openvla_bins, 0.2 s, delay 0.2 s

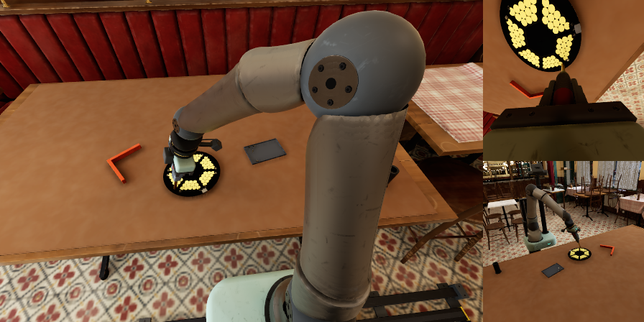R -198 34 657, -37 54 76, 32 84 -44, 30. Base. Camera 650, 0 -64 -77

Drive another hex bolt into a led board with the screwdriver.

130 126 125 129 126 129 0 128 128 128
